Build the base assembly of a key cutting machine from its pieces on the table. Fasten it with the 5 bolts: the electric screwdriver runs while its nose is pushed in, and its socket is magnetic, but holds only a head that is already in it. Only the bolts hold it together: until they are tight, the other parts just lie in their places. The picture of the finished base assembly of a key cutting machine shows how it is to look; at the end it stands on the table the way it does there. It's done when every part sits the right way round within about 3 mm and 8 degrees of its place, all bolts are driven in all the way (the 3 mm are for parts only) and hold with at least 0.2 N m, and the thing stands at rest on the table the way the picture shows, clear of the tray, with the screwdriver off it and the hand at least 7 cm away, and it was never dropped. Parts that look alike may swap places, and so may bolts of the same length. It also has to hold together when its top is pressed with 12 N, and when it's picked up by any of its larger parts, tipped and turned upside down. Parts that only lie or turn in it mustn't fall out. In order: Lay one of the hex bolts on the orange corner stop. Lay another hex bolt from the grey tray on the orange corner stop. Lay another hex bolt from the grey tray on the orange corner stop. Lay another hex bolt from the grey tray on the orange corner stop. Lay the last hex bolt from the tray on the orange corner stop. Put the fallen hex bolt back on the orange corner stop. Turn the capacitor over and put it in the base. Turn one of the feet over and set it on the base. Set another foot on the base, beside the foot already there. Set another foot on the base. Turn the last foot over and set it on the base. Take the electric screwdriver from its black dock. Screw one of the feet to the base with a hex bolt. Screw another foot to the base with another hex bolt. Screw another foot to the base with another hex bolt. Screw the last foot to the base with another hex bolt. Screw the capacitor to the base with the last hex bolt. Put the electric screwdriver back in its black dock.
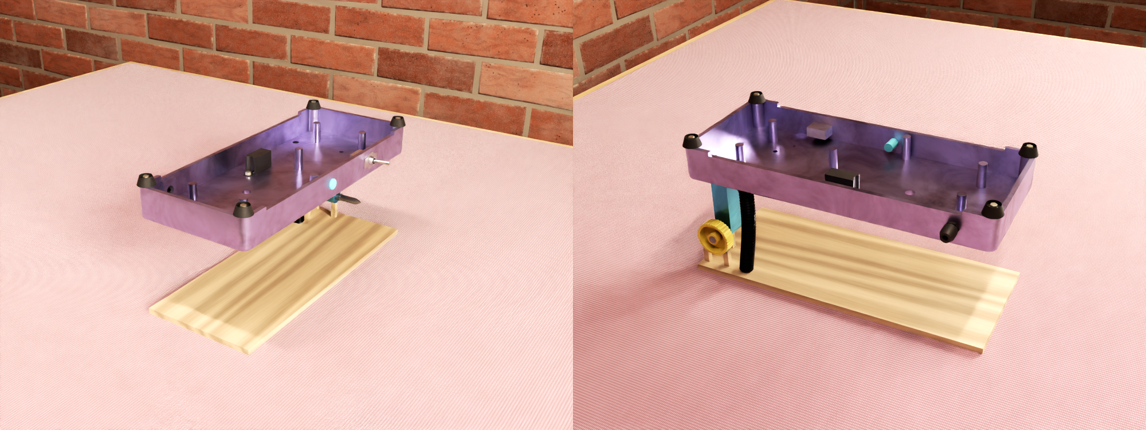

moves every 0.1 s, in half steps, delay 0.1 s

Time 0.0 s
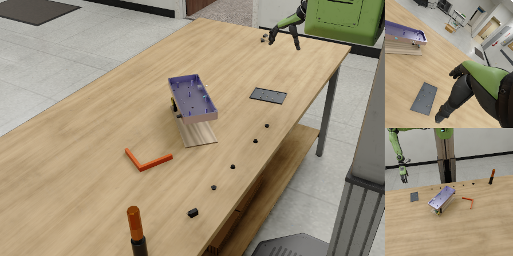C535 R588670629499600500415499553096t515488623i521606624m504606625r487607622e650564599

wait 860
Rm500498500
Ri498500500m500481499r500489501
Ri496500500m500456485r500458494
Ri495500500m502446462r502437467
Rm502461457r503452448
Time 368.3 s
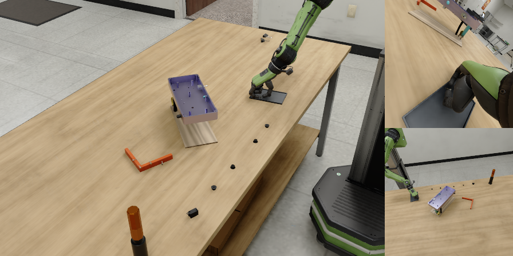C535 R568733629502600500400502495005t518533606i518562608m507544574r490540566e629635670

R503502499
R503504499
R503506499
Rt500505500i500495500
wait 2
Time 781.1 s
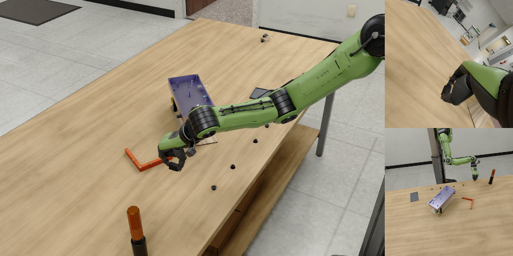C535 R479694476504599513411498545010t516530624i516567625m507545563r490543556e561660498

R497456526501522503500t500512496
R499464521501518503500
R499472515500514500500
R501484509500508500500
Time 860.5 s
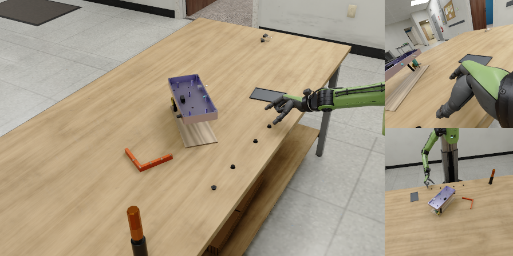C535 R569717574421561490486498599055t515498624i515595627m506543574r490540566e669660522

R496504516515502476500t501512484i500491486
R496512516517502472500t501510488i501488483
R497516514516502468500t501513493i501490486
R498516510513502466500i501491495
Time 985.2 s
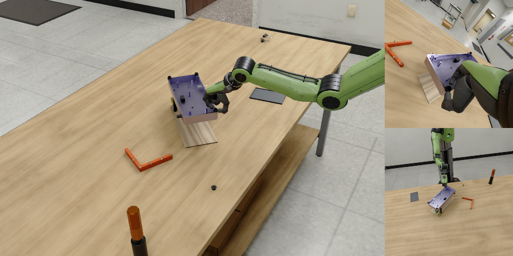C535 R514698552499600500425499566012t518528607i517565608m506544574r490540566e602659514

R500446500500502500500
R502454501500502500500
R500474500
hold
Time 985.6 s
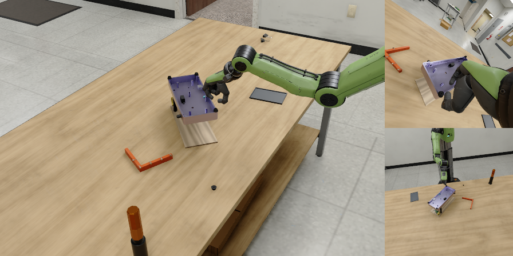C535 R514688552499600501426499568012t518528607i517566608m506544574r490540566e601657516

hold
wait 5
Rt500498504i499504506
Rt500487513i497516515
Rt499474517i497530515
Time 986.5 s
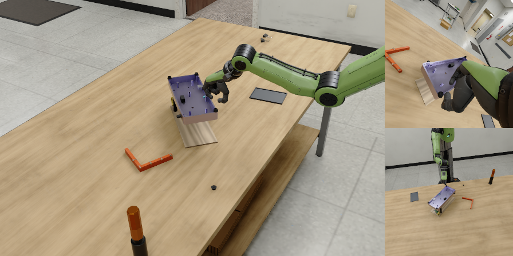C535 R514688552499600501426499568015t518526610i517569613m506544574r490540566e601657516

Rt501467511i500532507
Rt498474503
Ri501509499
Rt498495499
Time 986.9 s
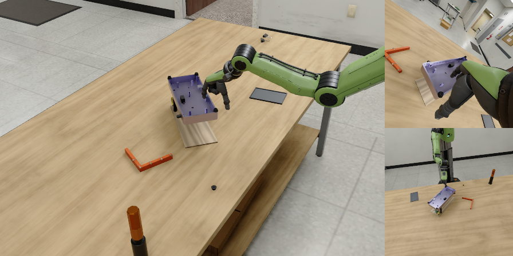C535 R514688552499600501426499568069t517490624i515604624m506544574r490540566e601657516

hold
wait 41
R501498498t500505501i500497501
R503482499503498499500t500513502i500489502
R507468498505496498500t500514501i500489501
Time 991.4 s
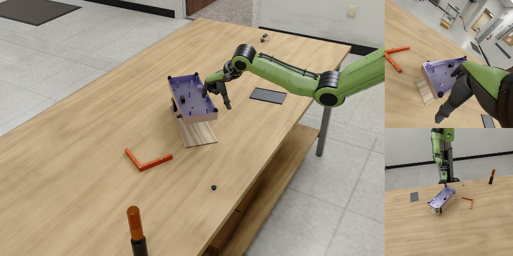C535 R514688552499600501426499568071t515489623i515605624m506544574r490540566e601657516

R514468497510490497500t500511500i500487500
R522480493515482495500i500489500
R527490491518476492500i500487500
R530496488520472492500t500503498i500488500
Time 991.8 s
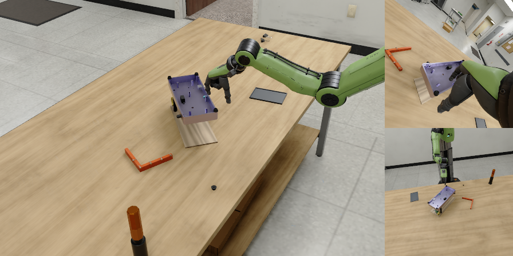C535 R517682552501600508421496561046t516505626i515588625m506544574r490540566e603658517

R531504486520472492500t500511500i500488500
R530514488521472491500t500512500i500490500
R530526488521472491500t500511500i500495500
R528538487520472492500t499510500i499496500
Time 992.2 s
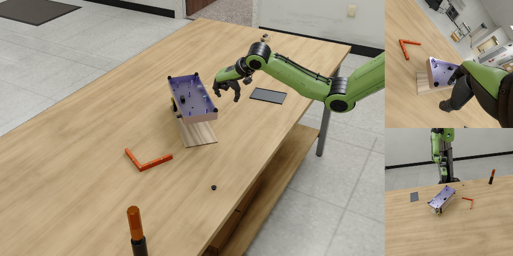C535 R524682550504597524409493542030t515513624i516573626m506544574r490540566e610664516

R526550486518472492500t499500500i500497500
R529560485518472492500t500509498i501486497m500500498r500500498
R530570483517470494500t502519495i503478493m500500497r500500497
R533578480517470494500t502521495i503481494m500500497r500500497
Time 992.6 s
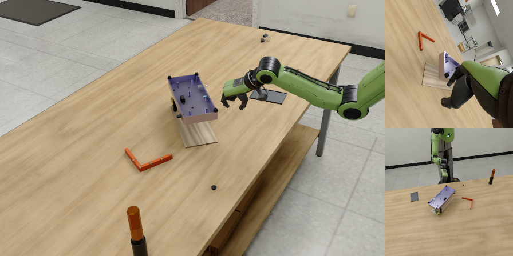C535 R531693548503592538402495520019t515521624i516566625m506544574r490540565e621670514

R537578480517472496500t499496502i498512503m500500502r500500502
R540574479516472497500t499488504m500500502
R537566480514476497500m500500502
R534558483512480496500m500500501
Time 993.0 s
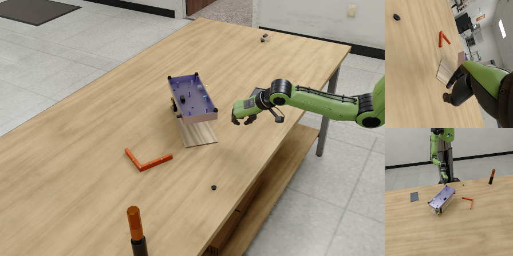C535 R539709545496587550400497497010t515528624i516564625m506544573r490540565e635675510

R531548486510484497500
R526536488507486498500i500501500
R515520493504492500500
hold
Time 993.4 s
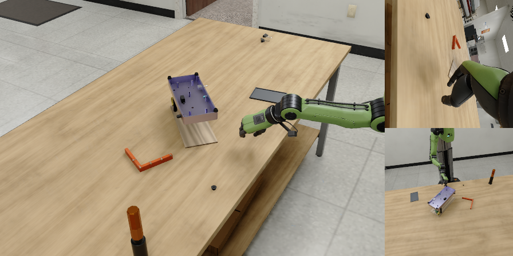C535 R545719542491583556401500484017t515524625i515569625m506544574r490540566e644677507

hold
hold
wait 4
B500500501
R494500493500498500500 B500500510
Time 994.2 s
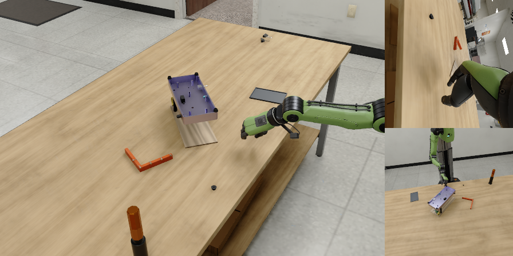C535 R546720542490582556401500483017t515524625i515569625m506544574r490540566e645677507

R482500480500496500500 B500500525
R466500464500490500500 B500500541
R459500450500488500500 B500500554
R462498447500488500500 B500500563
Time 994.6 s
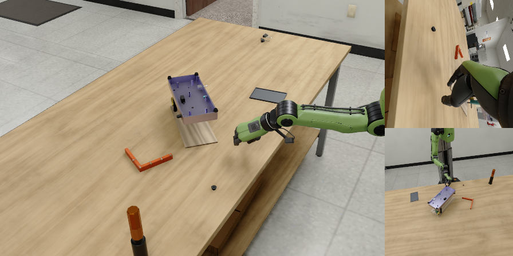C535 R535720530484582555404500473017t515524625i515569625m506544574r490540566e637678502

R472498455500490500500 B500500568
R483500466500492500500 B500500569
R494500481 B500500565
R502500501500500500500 B500500557
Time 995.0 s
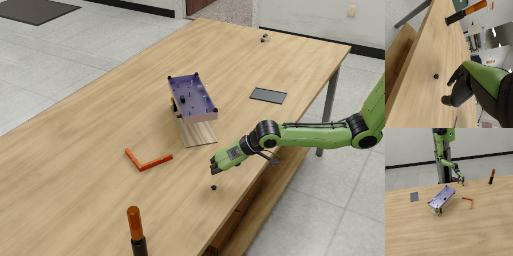C535 R513720493470582548415500447017t515524625i515569625m506544574r490540566e619679489

R508500520500504500500 B500500546
R514500537500508500500 B500500532
R518500554500512500500 B500500515
R519500563500514500500
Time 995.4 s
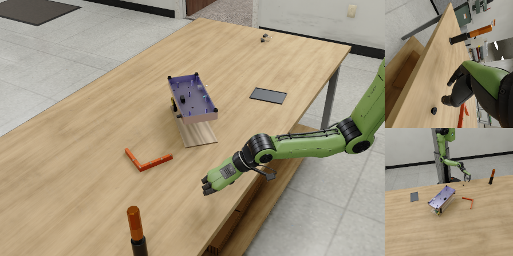C535 R507720475465582544422500437017t515524625i515569625m506544574r490540566e612679486

R519500558500512500500
R513500539500508500500
R506500519
R502500507
